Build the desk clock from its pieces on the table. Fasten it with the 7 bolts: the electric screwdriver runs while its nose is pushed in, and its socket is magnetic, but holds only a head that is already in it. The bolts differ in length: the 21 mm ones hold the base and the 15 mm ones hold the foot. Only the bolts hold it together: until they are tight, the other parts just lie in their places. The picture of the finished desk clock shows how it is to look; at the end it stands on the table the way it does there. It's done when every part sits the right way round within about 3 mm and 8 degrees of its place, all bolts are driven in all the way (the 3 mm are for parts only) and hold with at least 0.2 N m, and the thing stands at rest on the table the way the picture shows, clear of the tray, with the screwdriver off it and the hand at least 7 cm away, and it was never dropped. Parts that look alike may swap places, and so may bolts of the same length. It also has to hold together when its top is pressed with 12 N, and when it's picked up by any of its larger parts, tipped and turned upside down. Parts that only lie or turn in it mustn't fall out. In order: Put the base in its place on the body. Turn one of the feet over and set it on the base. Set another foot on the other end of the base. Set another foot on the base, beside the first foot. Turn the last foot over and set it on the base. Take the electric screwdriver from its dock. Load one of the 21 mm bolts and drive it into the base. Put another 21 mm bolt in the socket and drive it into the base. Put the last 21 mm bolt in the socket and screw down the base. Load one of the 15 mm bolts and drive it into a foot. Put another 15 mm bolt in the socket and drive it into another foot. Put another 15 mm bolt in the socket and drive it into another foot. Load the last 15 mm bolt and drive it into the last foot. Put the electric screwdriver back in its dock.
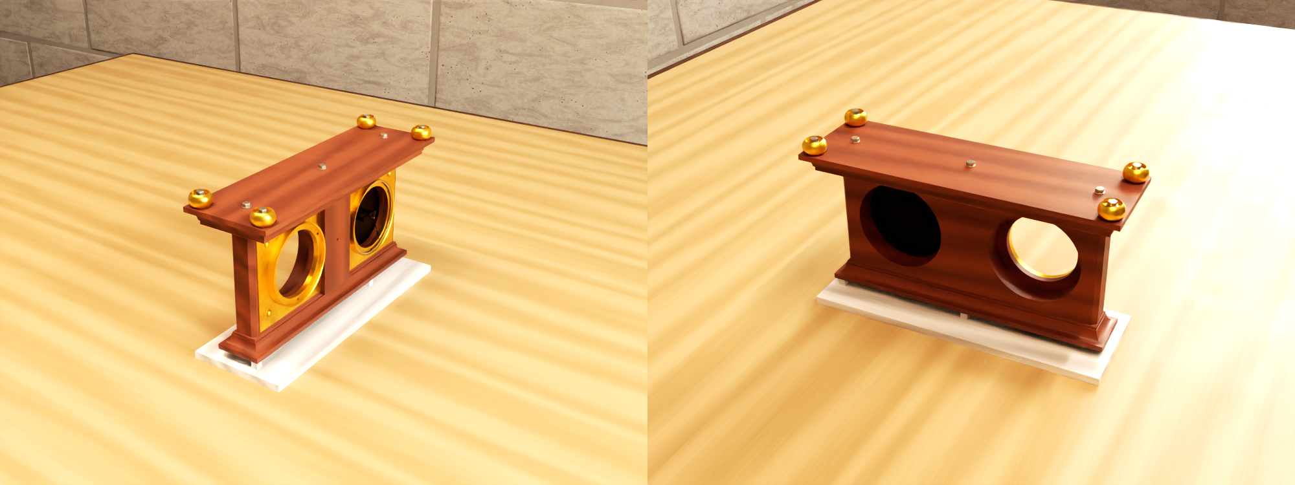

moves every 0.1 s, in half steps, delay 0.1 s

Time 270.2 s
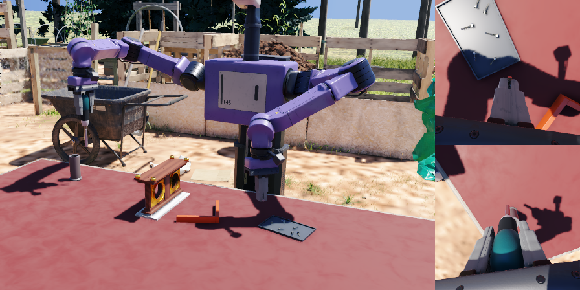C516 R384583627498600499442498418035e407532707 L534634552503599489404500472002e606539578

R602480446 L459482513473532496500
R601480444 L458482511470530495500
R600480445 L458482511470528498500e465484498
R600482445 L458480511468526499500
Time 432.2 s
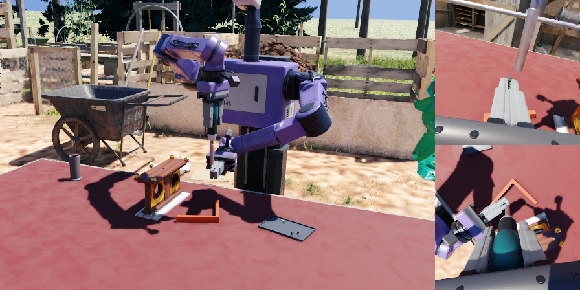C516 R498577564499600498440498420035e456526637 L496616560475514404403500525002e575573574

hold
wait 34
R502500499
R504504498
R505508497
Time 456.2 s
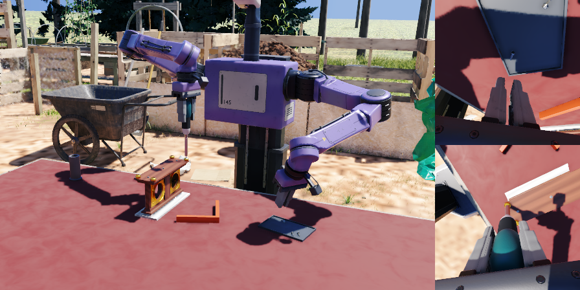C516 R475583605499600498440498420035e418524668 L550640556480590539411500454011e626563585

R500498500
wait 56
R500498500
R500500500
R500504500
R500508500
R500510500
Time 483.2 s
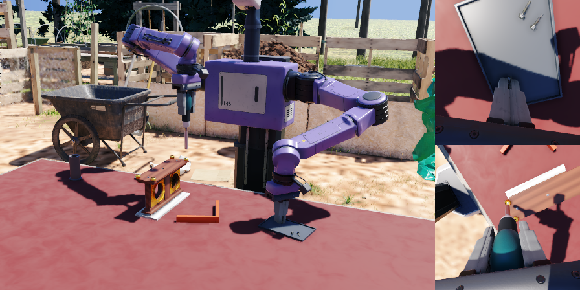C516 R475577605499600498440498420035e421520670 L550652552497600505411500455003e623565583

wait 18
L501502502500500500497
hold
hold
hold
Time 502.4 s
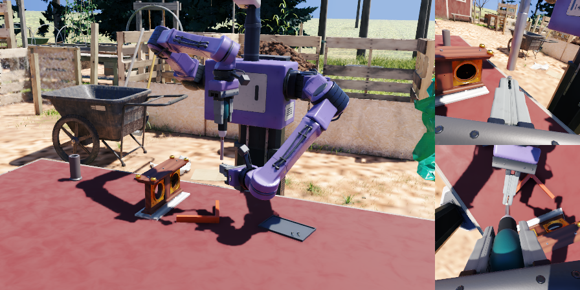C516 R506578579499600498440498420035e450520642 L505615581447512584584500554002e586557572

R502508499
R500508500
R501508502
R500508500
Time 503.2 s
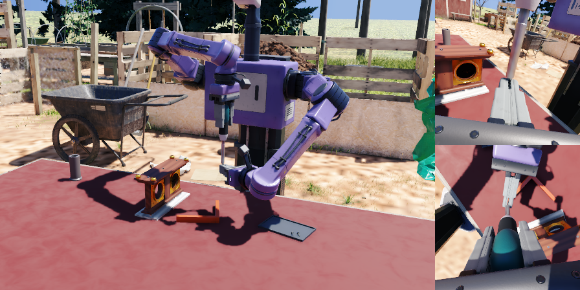C516 R507581578499600499440498420035e450522641 L505616581447513584584500554002e586557572

R499512503
hold
hold
R500502500
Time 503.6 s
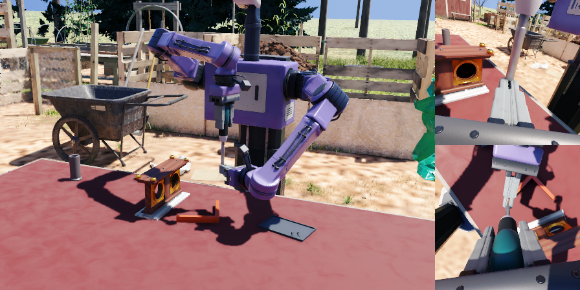C516 R507582578499600498440498420035e450522641 L505616581447513584584500554002e585557572

R501500502
R501498502 L500496500501498502507
R501498502
hold
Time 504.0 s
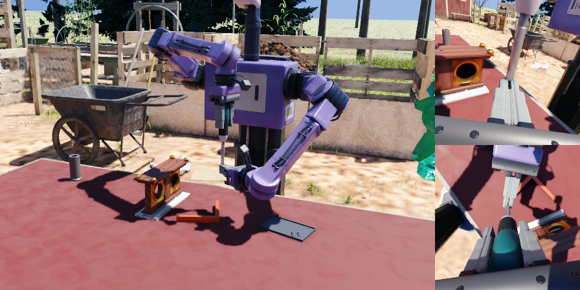C516 R507581578499600498440498420035e450522641 L505616581447512584584500554002e586557572

L500498500500500500500
hold
hold
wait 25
L499498503500500500514
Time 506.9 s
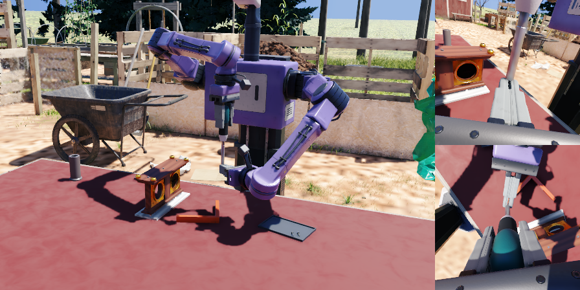C516 R507581578499600498440498420035e450522641 L505616581446513583584500554002e586557572

L499498503500500500509
R497498499 L501498502
hold
hold
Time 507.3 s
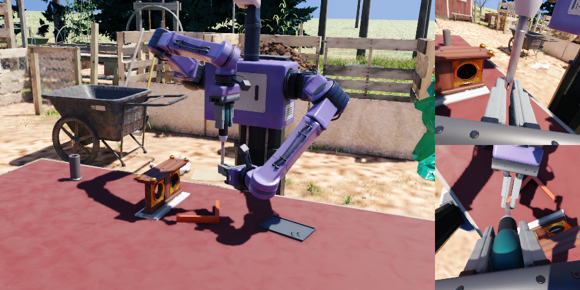C516 R507582578499600498440498420035e450522641 L505615581446513583584500554011e586557572

hold
hold
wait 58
R500494500 L501500497
R500488500 L507500492
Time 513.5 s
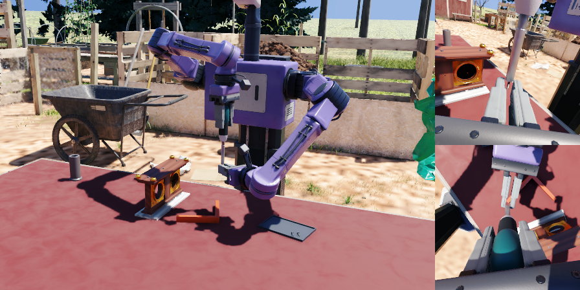C516 R507581578499600498440498420035e450522641 L505615581446513583584500554011e586557572

R495478498 L514496484497502499500
R484472495 L525492475493502495500
R467470486 L533486469484504491500
R446472475 L540482465476506485500
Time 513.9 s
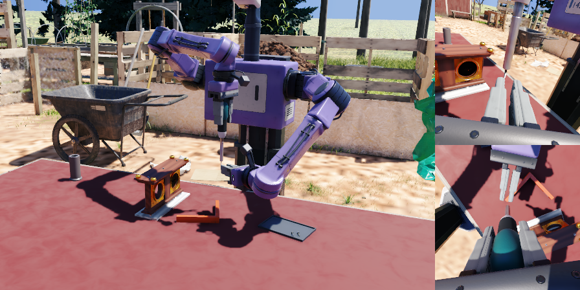C516 R505578577499600498440498420035e450521642 L508615578447516583585500553011e587556572

R427478464 L544478463471510484500
R409488460 L548480463467512481500
R398496457 L548482463464512479500
R395500456 L548486463462512479500
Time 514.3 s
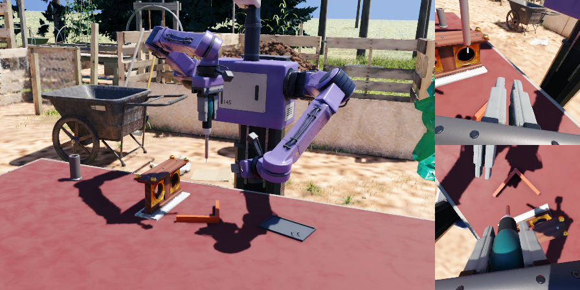C516 R491574571499600499440498420035e448520643 L517612571455536581588501548011e590547573

R397500455 L548492463460512480500
R397498455 L548498463461512482500
R400498456 L550504462461512482500
R402498457 L549510460461512482500
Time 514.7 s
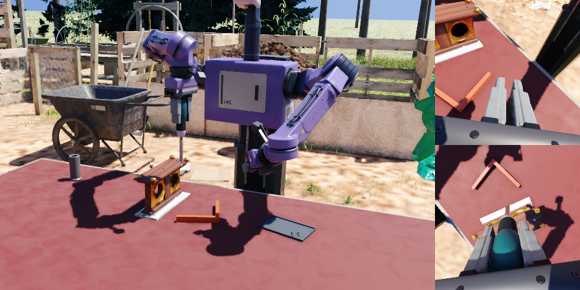C516 R472575563499600499440498420035e445523642 L526611564466560572591501542011e591537575

R414500462 L549514460461510482500
R429502470 L548516459459510483500
R449504477 L550518458460512485500
R470506486 L550518458460512485500
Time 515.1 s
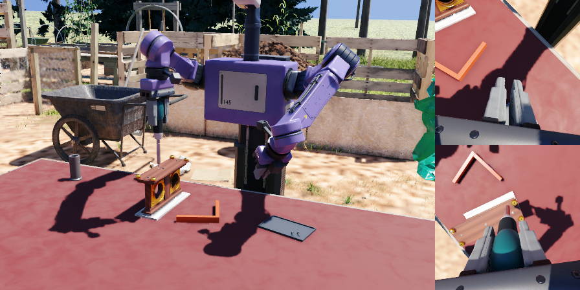C516 R457575556499600499440498420035e447528639 L535615556478579557593501536011e593529578

R486506491 L550520458460512485500
R496506497 L549522456458510486500
R500504500 L549526456458510489500
R500502500 L551530455458510489500
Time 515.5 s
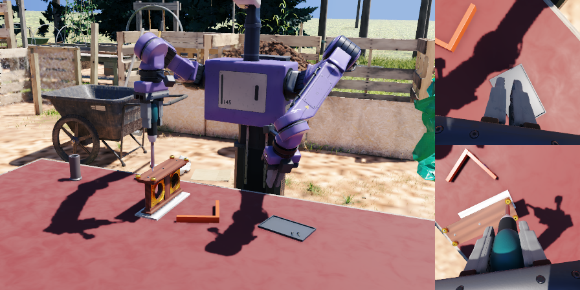C516 R454577554499600499440498420035e448530638 L544619547489593536596501529011e593523581

L549536456458512489500e509482513
L549542456458512489500
R501498502 L547550457459512490500
L546554455459510490500
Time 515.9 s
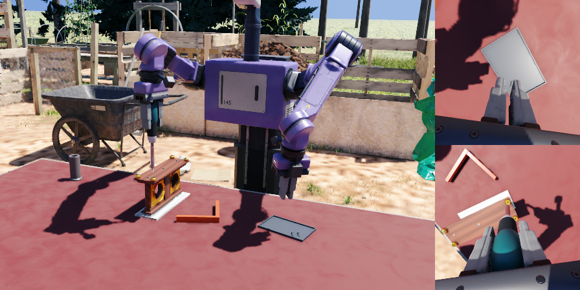C516 R454577554499600499440498420035e448530637 L554627539497599511598501521011e595520583

L544558459460510492500
L538556461462508493500
L531546470470508495500
L523532479478506496500
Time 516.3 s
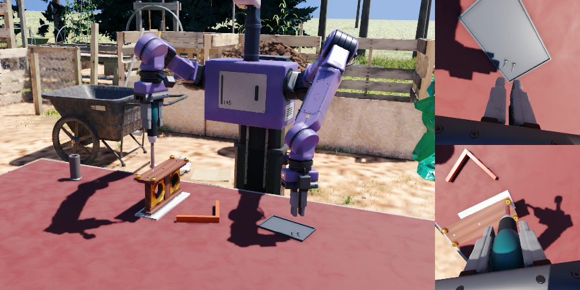C516 R454577554499600498440498420035e448530638 L561637530502599487599500515011e592519583

L514518488486504499500
L507508496
hold
hold
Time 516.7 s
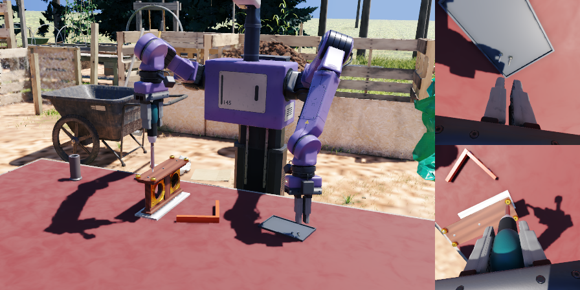C516 R454577554499600498440498420035e448530638 L564641528502598479599501513011e589519583

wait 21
R500500500
R500504500
R501506497
R501508497
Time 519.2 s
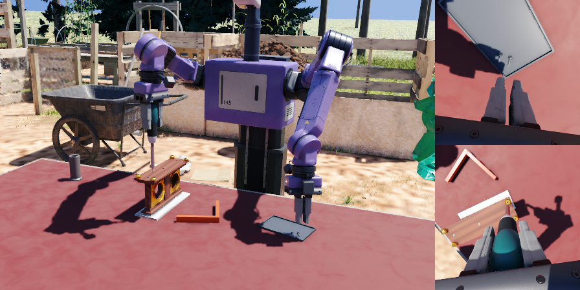C516 R454577554499600498440498420035e448531638 L564641528502598479599501513011e589519583

R503508496
R504510498
R504508498
R502508499
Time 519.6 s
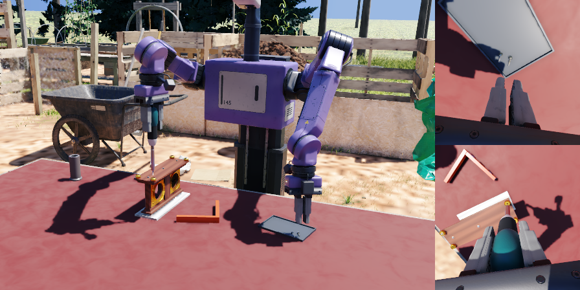C516 R454579554499600499440498420035e449532637 L564641528502598479599501513011e589519583

R500506500
R498506501
R498504501
R501504502
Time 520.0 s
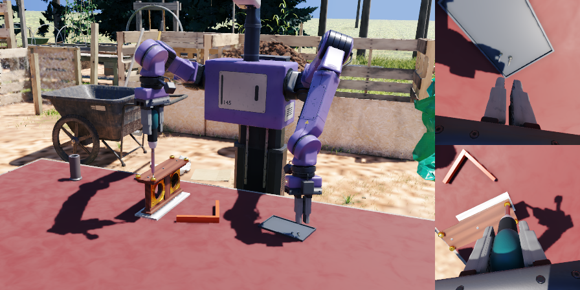C516 R454581553499600498440498420035e448532637 L564641528502598479599501513011e589519583

R501504502
R501506502
R501506502
R501508502
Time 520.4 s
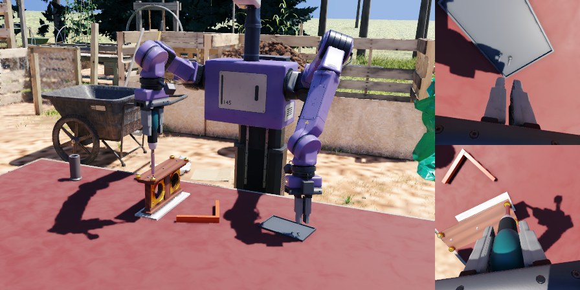C516 R454582553498600498440498420035e448533637 L564640528502598479599501513011e589519583

R500508500
R500508500
R500508500
hold
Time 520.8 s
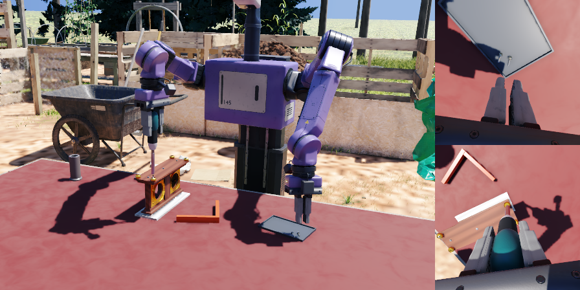C516 R454582553498600498440497420035e448533637 L564640528502598479599501513011e589519583

hold
hold
hold
hold
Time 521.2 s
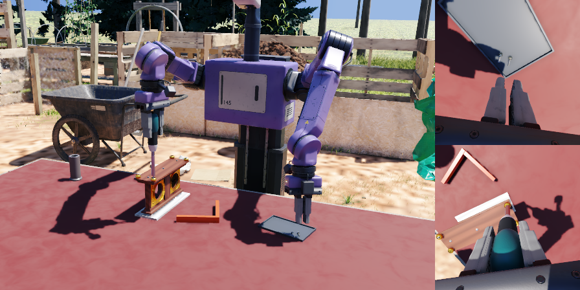C516 R454584553499600499440498420035e447533637 L564641528502598479599500513011e589519583

hold
hold
hold
hold
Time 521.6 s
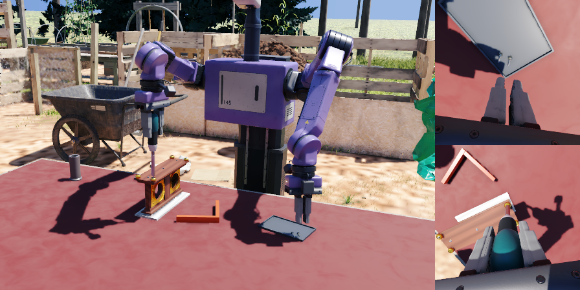C516 R455583553499600498440498420035e447533637 L564640528502598479599501513011e589519583

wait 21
R501498502
hold
hold
hold
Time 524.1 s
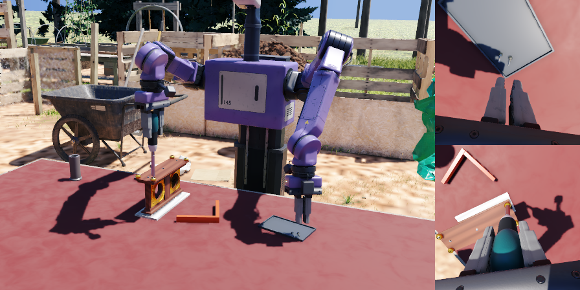C516 R455583553499600498440498420035e447533637 L564641528502598479599501513011e589519583

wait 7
R501500502
R501506502
R501510502
R500512500
R500512500
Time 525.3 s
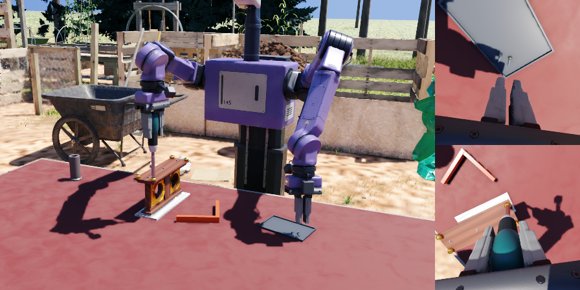C516 R455584554499600498440498420035e447533637 L564640528502598479599501513011e589519583

hold
hold
R500510500
hold
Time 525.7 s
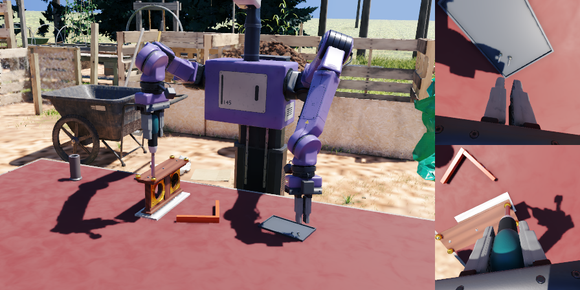C516 R455585554498600499440498420035e447534637 L564640528502598479599501513011e589519583

hold
hold
R501510497
hold
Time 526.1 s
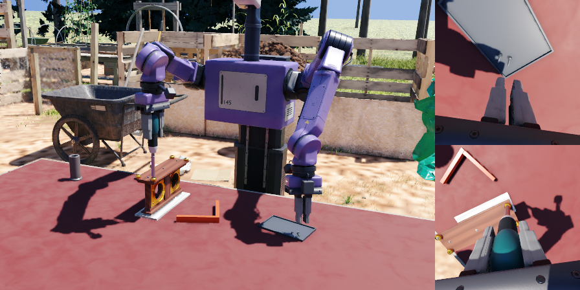C516 R455585554498600498440498420035e446533637 L564640528502598479599501513011e589519583

R499510498
hold
hold
R499510498
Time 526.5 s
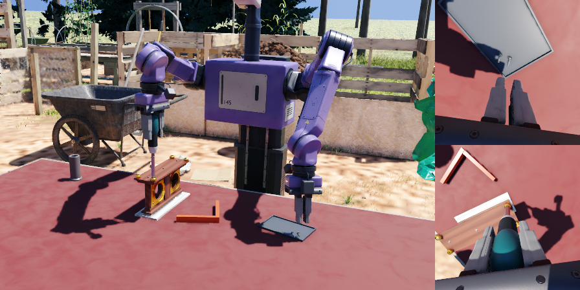C516 R454585554499600498440498420035e447534637 L564640528502598479599501513011e589519583

R501510497
hold
hold
R501510497
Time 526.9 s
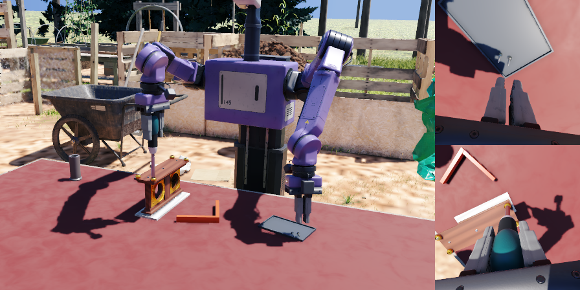C516 R455585554498600499440498420035e447534637 L564640528502598479599501513011e589519583

R502510499
hold
hold
R500510500
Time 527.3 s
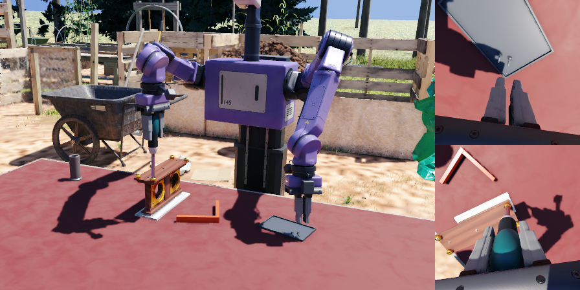C516 R455585554498600498440497420035e447534637 L564640528502598479599501513011e589519583

hold
hold
hold
R499510498
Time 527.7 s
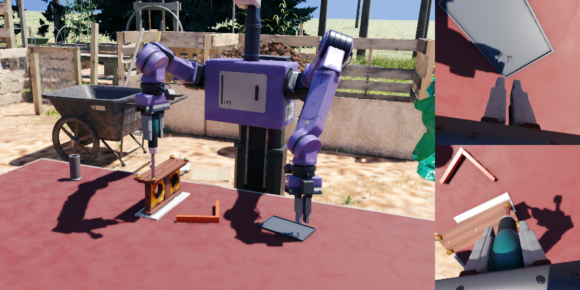C516 R455585554498600498440497420035e446534637 L564640528502598479599501513011e589519583

hold
R501510497
hold
hold
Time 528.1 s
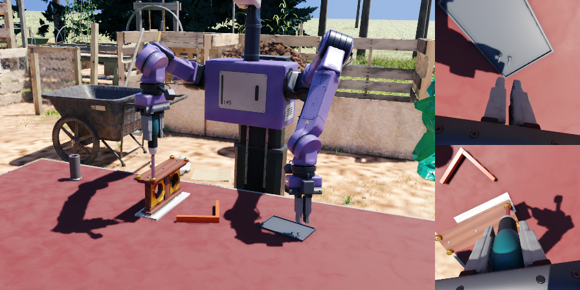C516 R455586554498600498440498420035e446534637 L564640528502598479599501513011e589519583

R502510499
hold
R499510498
R499510498
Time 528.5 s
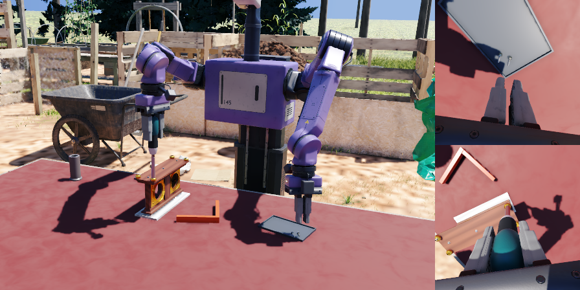C516 R455586554498600498440497420035e446534637 L564640528502598479599501513011e589519583

hold
hold
hold
hold
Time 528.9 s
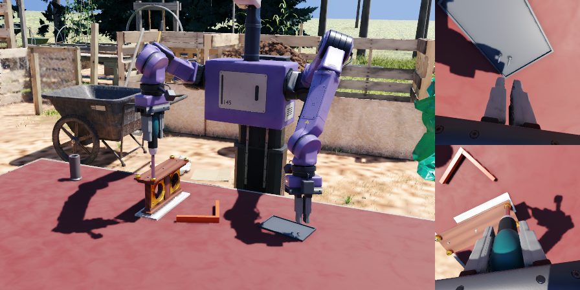C516 R455586554498600498440498420035e446534637 L564640528502598479599501513011e589519583

hold
hold
R502510499
hold
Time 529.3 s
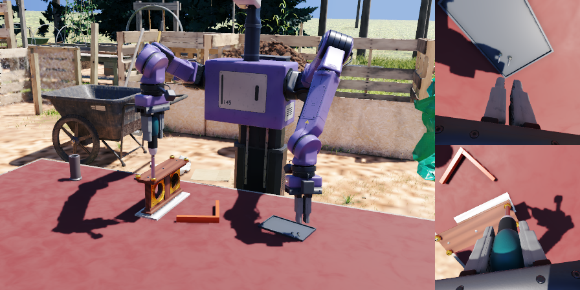C516 R455586554498600498440498420035e446534637 L564640528502598479599501513011e589519583

hold
R499510498
hold
hold
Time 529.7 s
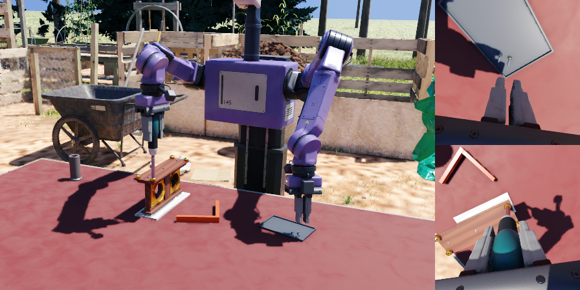C516 R455586554498600498441498419035e446534637 L564640528502598479599501513011e589519583

hold
hold
hold
hold
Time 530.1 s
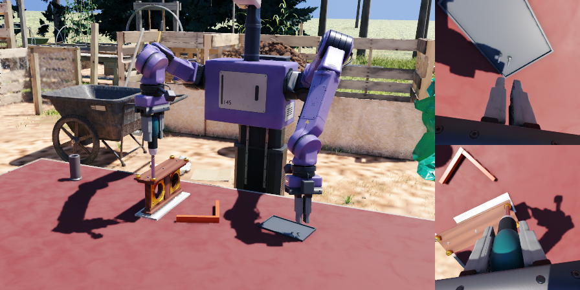C516 R455586554499600498440498420035e446534637 L564640528502598479599501513011e589519583

Re490516498
Le504502500
hold
hold
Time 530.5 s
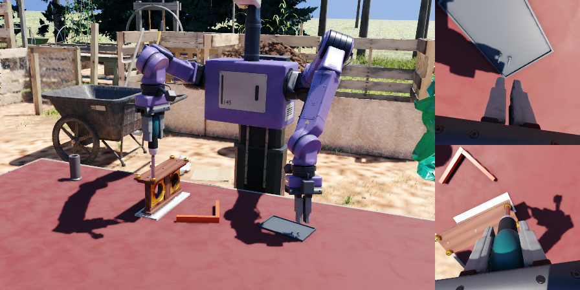C516 R455586554498600498440498420035e445536637 L564640528502598479599501513011e589519583

hold
hold
hold
hold
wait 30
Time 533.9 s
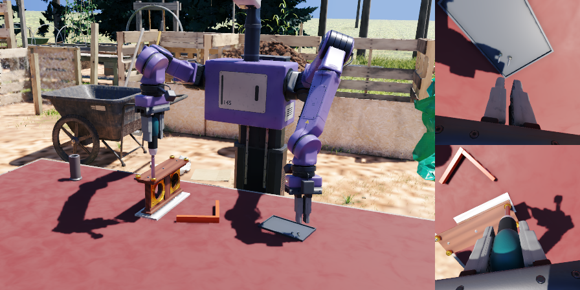C516 R455586554498600498440498420035e445536637 L564640528502598479599501513011e589519583

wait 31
R499504498 L499504498499500498500
R499490498 L499514498495498498500
R499474498 L501526497487496498500
R499462498 L500536500483496498500
